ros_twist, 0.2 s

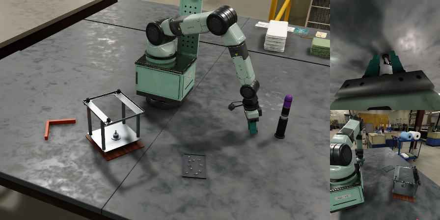R 93 490 21, -8 19 -98, -92 -40 0, 32. Camera 1627 648 1026, -79 -31 -53, -39 92 4

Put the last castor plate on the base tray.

twist: {linear: {x: 0.002, y: -0.001, z: -0.016}, angular: {x: 0.00, y: 0.01, z: 0.04}}
gripper: {position: 0.032}
